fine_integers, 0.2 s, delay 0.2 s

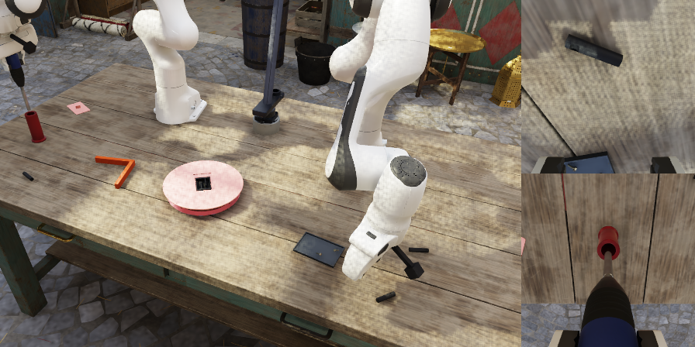R 411 -700 1040, 0 1 -100, 100 0 0, 37. L 593 502 844, -2 -11 -99, 94 -35 2, 57. Camera 1332 540 1603, -74 -31 -59, -40 92 2
41141,-70032,104035,-22111,-22191,-192,3723,59278,50201,84420,25153,17487,-1249,5692

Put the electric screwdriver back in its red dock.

41141,-69851,98532,-22164,-22241,-212,2788,60927,54182,82421,28627,12869,-30,5692
